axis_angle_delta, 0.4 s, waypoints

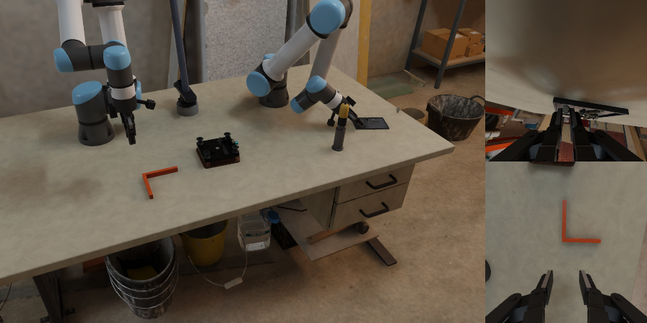R 431 -327 961, 0 0 -100, 100 0 0, 40. L 428 650 790, 31 71 -64, -95 29 -14, 11. Camera 1672 -469 1715, -74 33 -59, 40 91 1

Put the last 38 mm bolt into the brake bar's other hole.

right position: 0.0 0.0 0.0
left position: 0.0 -2.6 3.2; rotation: -0.96 0.07 0.27 5.5; gripper: 0.0
